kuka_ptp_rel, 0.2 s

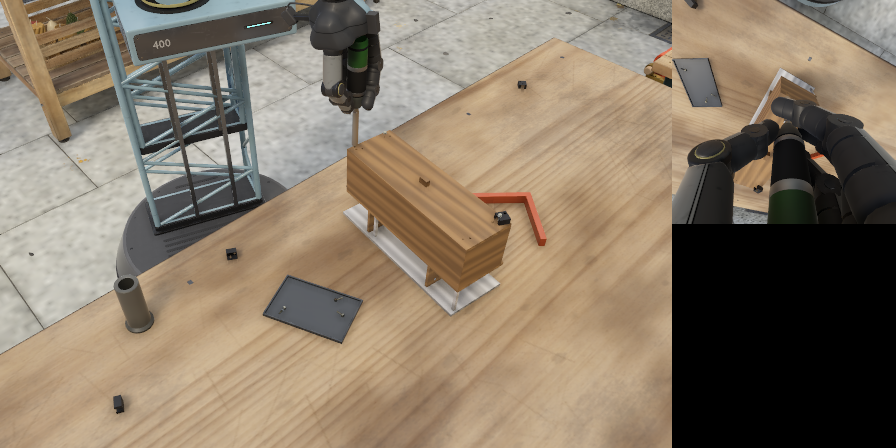R joints 7 14 31 127 -7 34 -102, 542 196 1034, 11 10 -99, -64 77 1, 19, tips 0 -17 176, 30 -5 174, 0 26 178, -30 0 177. Torso joints 505. Base. Camera 1377 -184 1638, -65 28 -71, 39 92 0

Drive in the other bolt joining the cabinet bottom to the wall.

PTP_REL {A1 -0.05, A2 0.11, A3 -0.05, A4 0.03, A5 -0.10, A6 -0.12, A7 0.08}
GRIP(4.5)
